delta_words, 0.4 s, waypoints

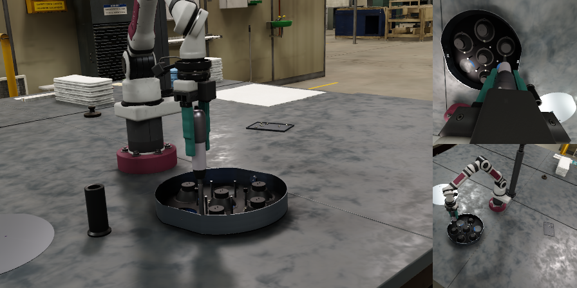R -49 271 953, 0 100 0, -60 0 -80, 35. Camera 435, -1 27 96, 100 5 0

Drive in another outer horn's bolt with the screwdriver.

R up 1 close 35
